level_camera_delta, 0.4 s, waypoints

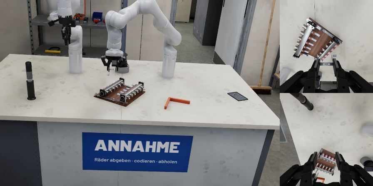R -379 487 1684, 6 100 -1, 1 1 100, 48. L -112 600 1599, -5 94 33, -99 -1 -13, 35. Camera 1566, 3 42 91, 100 -7 0

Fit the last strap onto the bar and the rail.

R480500504501494506500 L477526508483529499491
